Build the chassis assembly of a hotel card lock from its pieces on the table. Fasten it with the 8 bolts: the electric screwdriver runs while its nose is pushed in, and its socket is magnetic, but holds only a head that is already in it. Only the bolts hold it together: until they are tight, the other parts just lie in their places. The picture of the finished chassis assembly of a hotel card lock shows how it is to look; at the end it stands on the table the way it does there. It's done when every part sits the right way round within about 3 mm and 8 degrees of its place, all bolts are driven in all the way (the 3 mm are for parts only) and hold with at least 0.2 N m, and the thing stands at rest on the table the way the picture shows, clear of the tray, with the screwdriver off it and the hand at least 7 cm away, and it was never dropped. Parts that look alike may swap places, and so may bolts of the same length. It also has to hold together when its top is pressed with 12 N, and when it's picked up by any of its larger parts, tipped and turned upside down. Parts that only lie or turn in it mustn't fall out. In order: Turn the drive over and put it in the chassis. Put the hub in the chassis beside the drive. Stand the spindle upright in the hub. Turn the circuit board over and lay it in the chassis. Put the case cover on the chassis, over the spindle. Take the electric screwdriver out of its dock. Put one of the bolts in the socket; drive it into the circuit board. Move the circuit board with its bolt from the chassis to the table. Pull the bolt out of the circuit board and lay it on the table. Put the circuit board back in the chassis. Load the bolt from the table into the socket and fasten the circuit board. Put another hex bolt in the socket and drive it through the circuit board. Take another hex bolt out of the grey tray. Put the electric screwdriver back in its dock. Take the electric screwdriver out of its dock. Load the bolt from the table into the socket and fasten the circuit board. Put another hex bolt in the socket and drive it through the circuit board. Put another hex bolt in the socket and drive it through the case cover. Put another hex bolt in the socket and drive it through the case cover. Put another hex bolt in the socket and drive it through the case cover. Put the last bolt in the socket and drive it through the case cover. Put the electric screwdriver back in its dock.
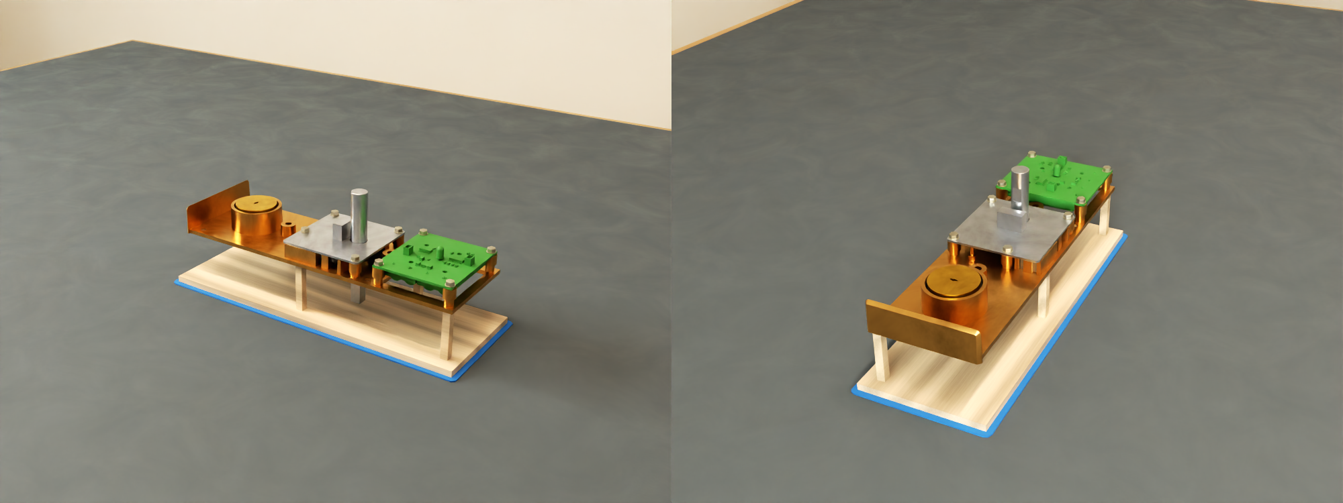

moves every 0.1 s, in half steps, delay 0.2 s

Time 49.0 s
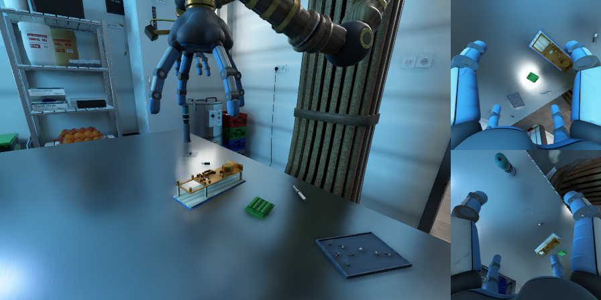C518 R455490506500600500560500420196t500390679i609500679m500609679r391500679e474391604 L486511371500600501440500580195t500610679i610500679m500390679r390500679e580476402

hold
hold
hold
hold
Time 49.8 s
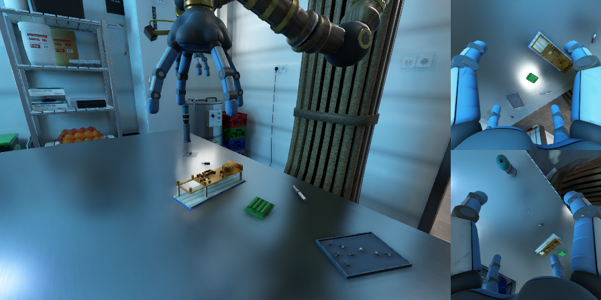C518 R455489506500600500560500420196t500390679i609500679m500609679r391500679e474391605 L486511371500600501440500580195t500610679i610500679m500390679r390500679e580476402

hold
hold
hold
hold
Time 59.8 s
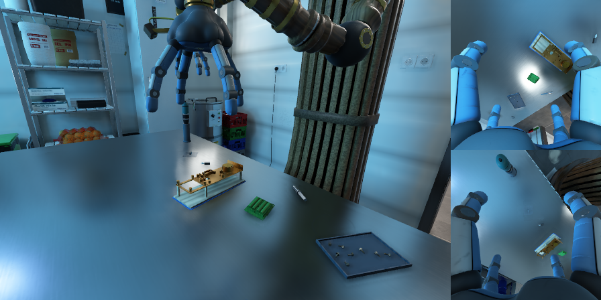C518 R455489506499600500560500420196t500390679i609500679m500609679r391500679e474391605 L486510369498600500440499580195t500610679i610500679m500390679r390500679e581475400

L499488486497502507500
L500486482497504507500e508494476
L500486482497504507500e509492472
L500486480495504507500e511492471
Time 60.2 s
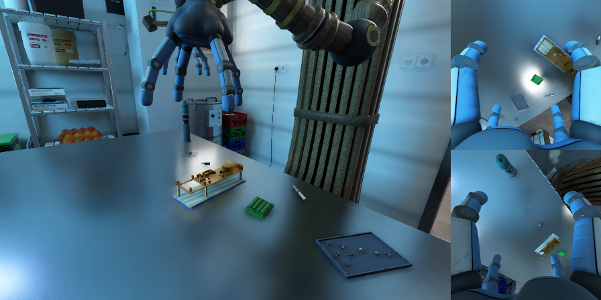C518 R455489506499600500560500420196t500390679i609500679m500609679r391500679e474391605 L485507366494600497442499582195t500610679i610500679m500390679r390500679e583475396

L500484480495504507500e513494471
L502482477496506509500e514492469
L504484477496506509500e518492468
L506484478495504507500e518490466
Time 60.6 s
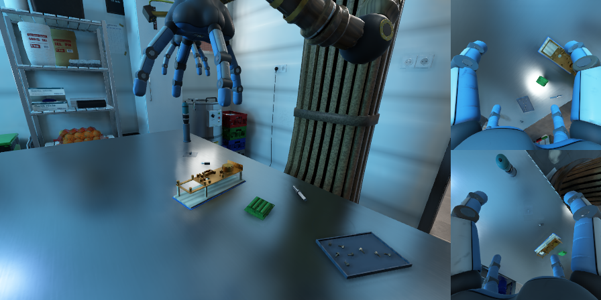C518 R455489506499600500560500420196t500390679i609500679m500609679r391500679e474391605 L484504361488599494445499584195t500610679i610500679m500390679r390500679e586474390

L508484478497504507500e519490464
L510482478498506509500e523488461
L512480477498506509500e525486459
L516480479499504506500e526484456
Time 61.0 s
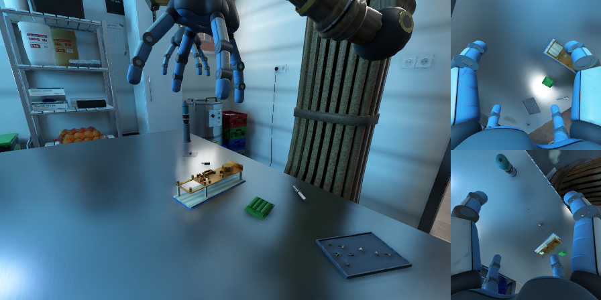C518 R455489506499600500560500420196t500390679i609500679m500609679r391500679e474391605 L485501356482598491449499586195t500610679i610500679m500390679r390500679e592472383

L520482478499502504500e528482454
L524482477499502504500e529480452
L528484476e534478453
L532486477500502502500e536474452
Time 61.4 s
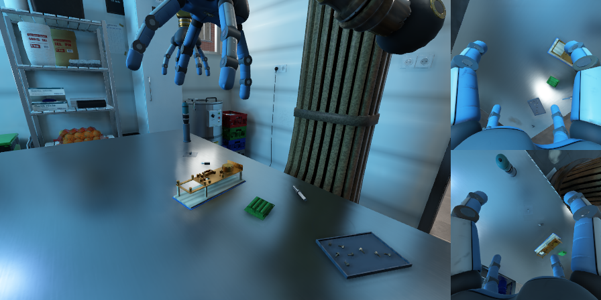C518 R455489506499600500560500420196t500390679i609500679m500609679r391500679e474391605 L488497351478597490451498587195t500610679i610500679m500390679r390500679e599469373

L539488478e539472452
L545492479504500499500e541472451
L549494478506498497500e541470451
L553498479505498495500e542468453
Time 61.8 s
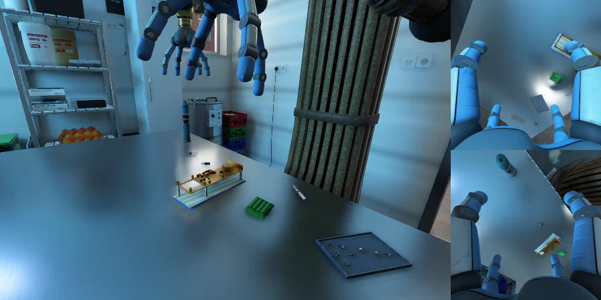C518 R455489506500600500560500420196t500390679i609500679m500609679r391500679e474391605 L496495347478597490452498587195t500610679i610500679m500390679r390500679e609464363

L557500481505498493500e545468457
L562502482505496493500e545466461
L564502483506496491500e546466463
L566504485506494491500e544466465
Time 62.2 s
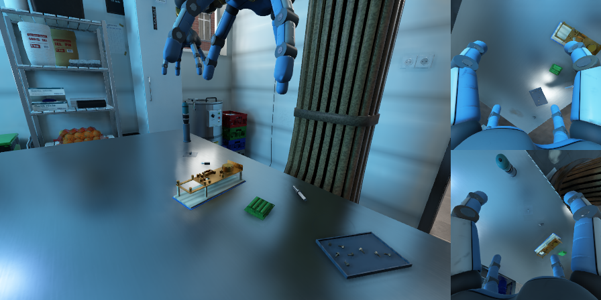C518 R455489506499600500560500420196t500390679i609500679m500609679r391500679e474391605 L507495342482598492450498586195t500610679i610500679m500390679r390500679e620458354

L567508487506494491500e545468469
L565508489506494491500e542468474
L564508492506494491500e538470476
L560508494506494491500e535472479
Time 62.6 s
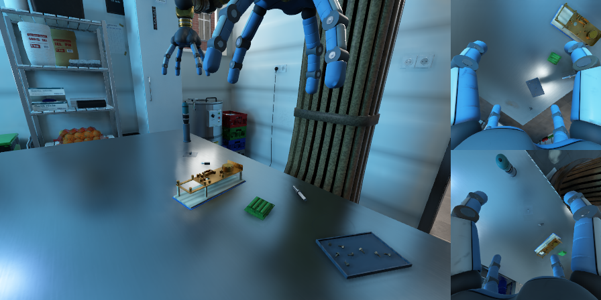C518 R455489506499600500560500420196t500390679i609500679m500609679r391500679e474391605 L522497340489599495446498584195t500610679i610500679m500390679r390500679e632452348

L556508495506494491500e529476484
L550508496506496491500e526478487
L544508497504496491500e520480488
L536506499505496493500e517484491
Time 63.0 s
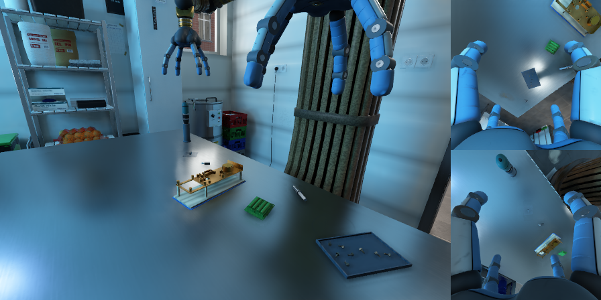C518 R455489505499600500560500420196t500390679i609500679m500609679r391500679e474391605 L534499339495600498442499582195t500610679i610500679m500390679r390500679e640447345

L531504500503496495500
L522502500504498497500e509492494
L515500501502500498500
hold
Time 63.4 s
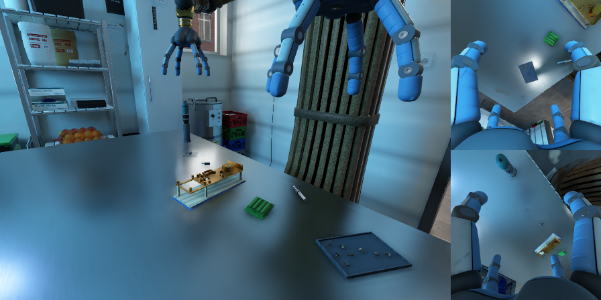C518 R455489505499600500560500420196t500390679i609500679m500609679r391500679e474391605 L540501339499600501440499580195t500610679i610500679m500390679r390500679e645445344

hold
L502500500
hold
hold
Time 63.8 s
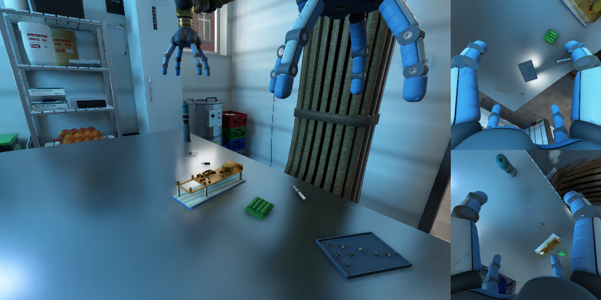C518 R455489505499600500560500420196t500390679i609500679m500609679r391500679e474391605 L541501338500600501440499580195t500610679i610500679m500390679r390500679e645444343

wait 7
R502500500
R503502495
R502506487e491518487
R500510480
R501516473498498502500e488536478
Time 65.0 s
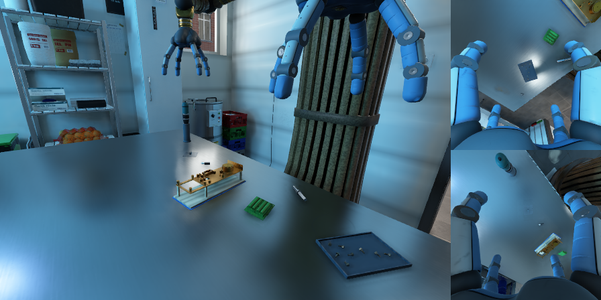C518 R455490504499600500560500420196t500390679i609500679m500609679r391500679e474392604 L541501338500600501440499580195t500610679i610500679m500390679r390500679e645444343

R504520467e489548476
R505522462498498502500e488554472
R506524456e487556466
R507528452498500502500e488562460
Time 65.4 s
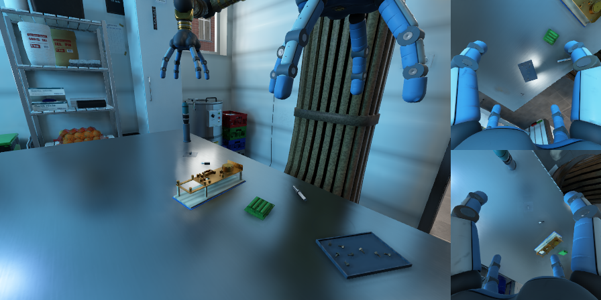C518 R455495497499600499562500421196t500390679i609500679m500609679r391500679e471401599 L541501338500600500440499580195t500610679i610500679m500390679r390500679e645444343

R510530447496500503500e490564457
R516534446e491570453 L502500502
R518534444e494572448
R519536443e499572445
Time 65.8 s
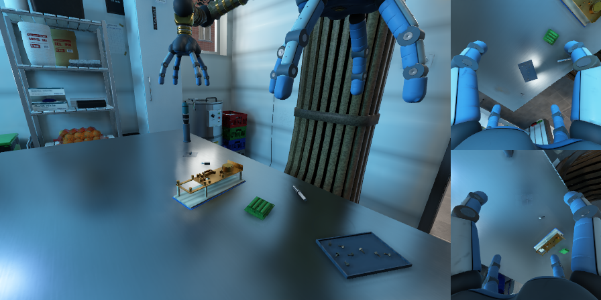C518 R457502485498600498562499421196t500390679i609500679m500609679r391500679e469416590 L541501339500600501440499580195t500610679i610500679m500390679r390500679e645444343

R525538442e503572444
R530540445e506572446
R532538447e510570445
R535536448e514566446
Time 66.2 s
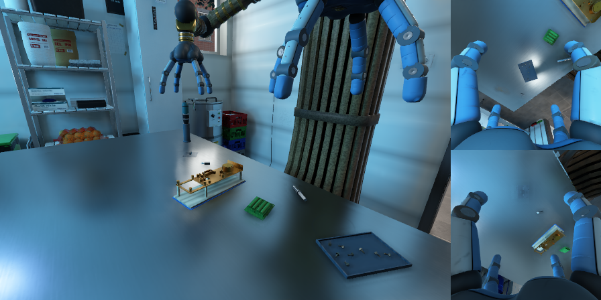C518 R462510473498600498562499421196t500390679i609500679m500609679r391500679e470431579 L541501338500600501440499580195t500610679i610500679m500390679r390500679e645444343

R536534454500500500500e516560448
R537532458502502500500e517556450
R535530463e517550454
R534528467e519544460
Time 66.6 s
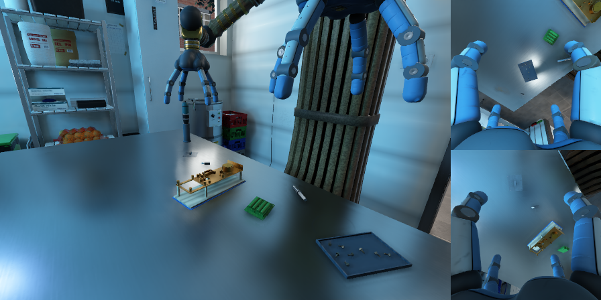C518 R469518462499600499561500421196t500390679i609500679m500609679r391500679e474445568 L541501338500600501440499580195t500610679i610500679m500390679r390500679e645444343

R533524473500500500500e517538464
R528518478502500500500e516532468
R523514483
R518512488500502500500e511518482
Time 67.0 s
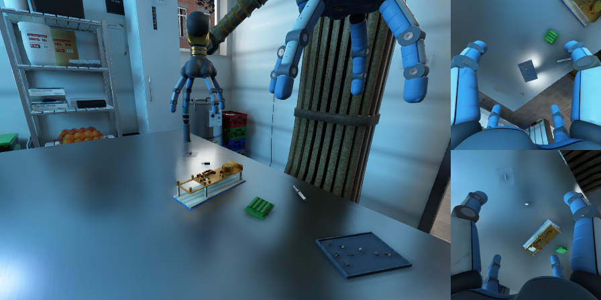C518 R476524455499600500561501421196t500390679i609500679m500609679r391500679e478453560 L541501338500600501440499580195t500610679i610500679m500390679r390500679e645444343

R511506494
R506502499
hold
hold
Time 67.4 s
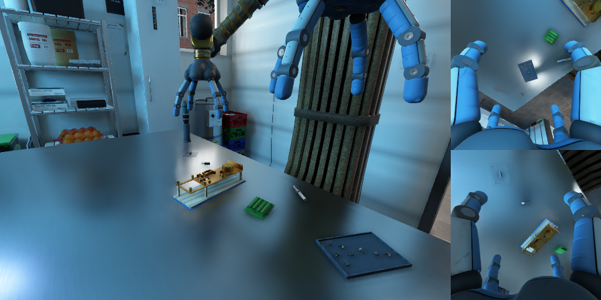C518 R478526453499600500560501420196t500390679i609500679m500609679r391500679e479456558 L541501338500600501440499580195t500610679i610500679m500390679r390500679e645444343

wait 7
R500504502 L502504502
R500514502e499518494 L502514502e494516499
R502528502e499536494 L500528502e493532497
R502542502e499546494 L500540502e493544497
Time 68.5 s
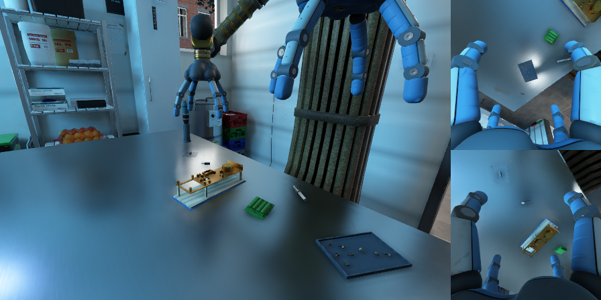C518 R478527453499600500560501420196t500390679i609500679m500609679r391500679e479457558 L541502338500600501440499580195t500610679i610500679m500390679r390500679e645446343

R500550502e497552496 L500550502e493552497
R500558502e497560496 L501558504e493560497
R500562502e495568497 L503562504e495566495
R503564504e493572495 L502562502e495568493
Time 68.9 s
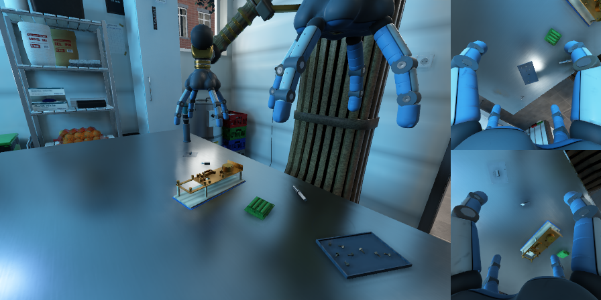C518 R478537453499600500560501420196t500390679i609500679m500609679r391500679e480468558 L541512338500600501440499580195t500610679i610500679m500390679r390500679e645457344

R503560504e487572496 L502558502e493568487
R500554502e483570497 L502552502e495564483
R500544502e481564498 L502544502e494558481
R500532502e479554498 L500532502e494548479
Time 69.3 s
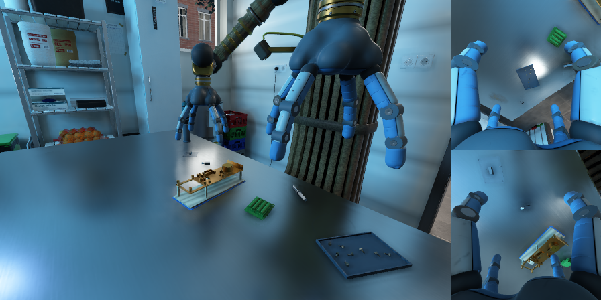C518 R478551453499600500560501420196t500390679i609500679m500609679r391500679e482480558 L541526338500600501440499580195t500610679i610500679m500390679r390500679e645469346

R500516502e479540498 L500518502e494532479
Re481524498 Le495518483
R502500502
hold
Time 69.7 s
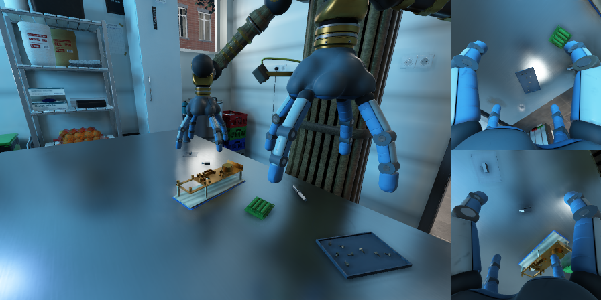C518 R478557453499600500560501420196t500390679i609500679m500609679r391500679e480487558 L541532338500600501440499580195t500610679i610500679m500390679r390500679e645475343

hold
hold
hold
hold
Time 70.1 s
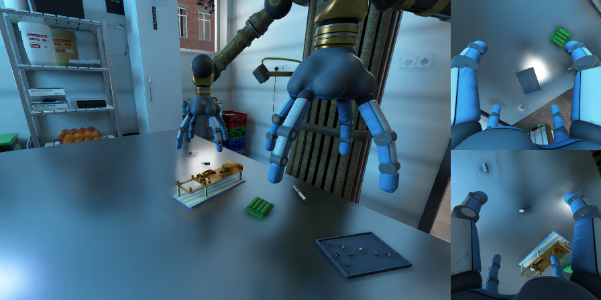C518 R478557453499600500560501420196t500390679i609500679m500609679r391500679e479488558 L541532338500600501440499580195t500610679i610500679m500390679r390500679e645475343

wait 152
Rt500502500i499500500m500499500r501500500
R501500504500502500500t500507500i493500500m500493500r507500500
R501500504500506500500t500512500i488500500m500488500r512500500
R501502504500514500500t500511500i489500500m500489500r511500500
R503506506500520500500t500508500i489500500m500489500r511500500
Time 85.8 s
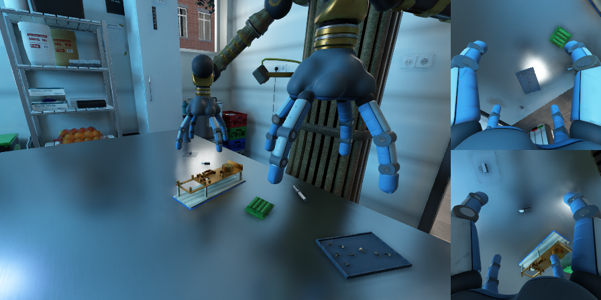C518 R478557453499600500559501419189t500396679i604500679m500604679r396500679e480488558 L541532338500600501440499580195t500610679i610500679m500390679r390500679e645476343

R503508507500524500500t500505500i489500500m500489500r511500500
R503508507500528500500t500504500i489500500m500489500r511500500
R502510508500530500500t500506500i489500500m500489500r511500500
R501510506500532500500t500507500i489500500m500489500r511500500
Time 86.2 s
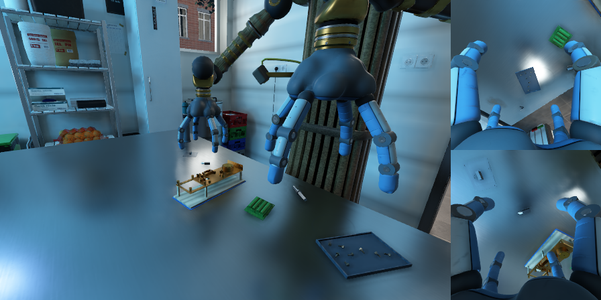C518 R479559454499600500545501411163t500407679i590500679m500590679r410500679e484492559 L541532338500600501440499580195t500610679i610500679m500390679r390500679e645476343

R501510506500532500500t500508500i489500500m500489500r511500500
R503510507500530500500t500509500i489500500m500489500r511500500
R503508507500530500500t500509500i489500500m500489500r511500500
R503508507500530500500t500509500i488500500m500488500r512500500
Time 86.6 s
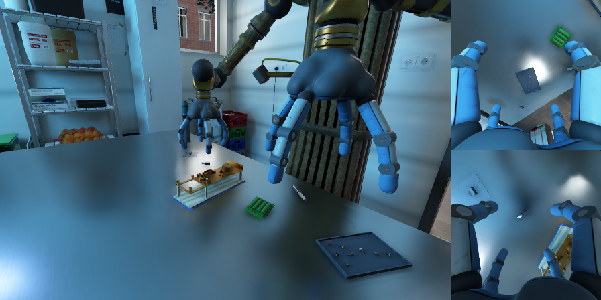C518 R479561455500600500522500403141t500416679i576500679m500576679r424500679e490497560 L541532338500600501440499580195t500610679i610500679m500390679r390500679e645476343

R503510507500530502500t500509500i488500500m500488500r512500500
R505510505500530502500t500509500i488500500m500488500r512500500
R503510506500532500500t500511500i487500500m500487500r513500500
R503510506500532500500t500512500i487500500m500487500r513500500
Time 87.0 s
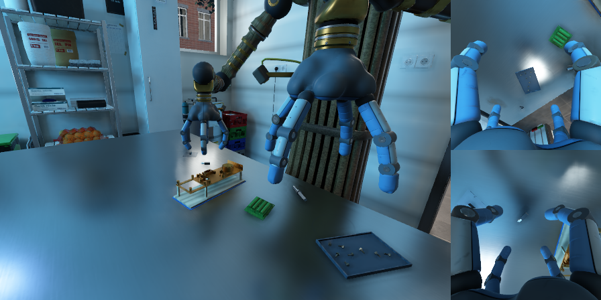C518 R479563456500600501499501400115t500428679i562500679m500562679r438500679e496502560 L541532338500600501440499580195t500610679i610500679m500390679r390500679e645476343

R502510508500530500500t500512500i487500500m500487500r513500500
R502510508500530500500t500513500i487500500m500487500r513500500
R503510507500530500500t500513499i487500499m500487499r513500499
R503510507500530502500t500513499i487500499m500487499r513500499
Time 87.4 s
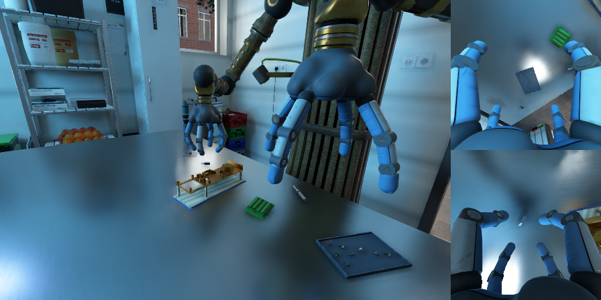C518 R479566458500600500475500403085t500442679i547500679m500547679r453500679e503506559 L541532338500600501440499580195t500610679i610500679m500390679r390500679e645476343

R503510507500530502500t500513500i493500500m500489500r507500500
R502510508500532500500t500511500i495500500m500495500r505500500
R502510508500530500500t500512500i496500500m500496500r504500500
R502512508500526500500t500502499i495500498m500495498r505500498
